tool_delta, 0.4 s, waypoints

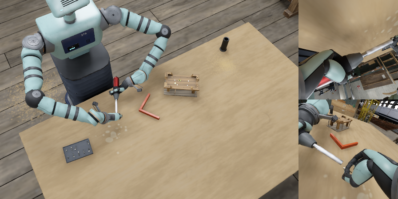R -189 1435 754, -2 91 41, 100 1 2, 0, tips 15 35 90, 16 45 91, 5 38 53. L -222 1392 887, -77 -34 -55, 46 -88 -11, 0, tips 12 -34 101, 17 -40 102, 4 -37 101. Base. Camera 1492, 0 86 52, 100 0 0

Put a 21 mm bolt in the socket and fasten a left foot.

R503503495522491497501t501507496i501496498m500500501 L500494500520500510500t503480491i499518490m500502498 B500500500
